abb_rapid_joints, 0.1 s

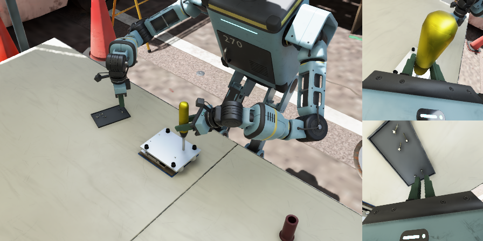R joints 66 45 -42 94 -122 100 68, 510 -328 42, 0 0 -100, -58 -81 0, 11. L joints 64 31 -39 104 -105 59 -28, 550 51 173, 30 -81 -51, -94 -35 -1, 35. Torso joints 419. Base. Camera 1340 746 1136, -56 -49 -67, -66 75 0
T_ROB_R: MoveAbsJ [65.9,44.6,-42.1,94.5,-122.4,99.7,68.1], vmax, fine, tool0;
T_ROB_R: g_MoveTo 10.8;
T_ROB_L: MoveAbsJ [64.2,30.6,-38.5,103.6,-104.8,59.1,-27.6], vmax, fine, tool0;
T_ROB_L: g_MoveTo 34.8;
Set_torso [418.5];
Set_base [0.0,0.0,0.0];

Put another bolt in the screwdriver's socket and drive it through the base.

T_ROB_R: MoveAbsJ [66.0,44.5,-42.1,94.4,-122.4,99.7,68.0], vmax, fine, tool0;
T_ROB_L: MoveAbsJ [64.1,30.6,-38.8,103.4,-104.9,59.2,-27.7], vmax, fine, tool0;
T_ROB_L: g_MoveTo 25.3;
